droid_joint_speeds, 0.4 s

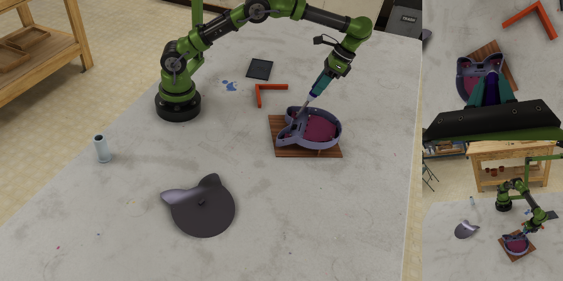R joints -22 49 -4 55 -47 122 -33, 457 141 151, -31 -24 -92, -20 96 -19, 28. Camera 542 -841 811, -31 64 -70, 90 44 1

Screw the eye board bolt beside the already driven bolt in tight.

[-0.04, 0.15, -0.07, -0.35, -0.24, 0.43, -0.29, 1.00]
